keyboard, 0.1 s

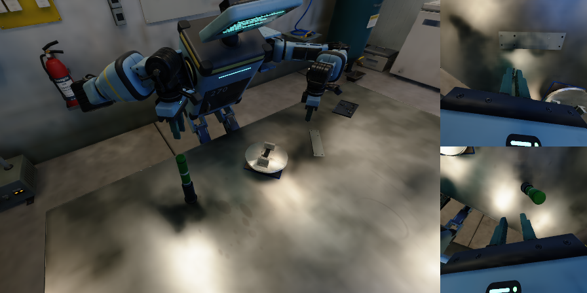R -150 407 519, 0 100 0, -22 0 -97, 28. L 364 564 783, 2 100 3, -39 3 -92, 8. Base. Camera 674, -4 68 73, 100 5 0

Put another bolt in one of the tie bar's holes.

L> a18 r1 s15 i1 j3 x8
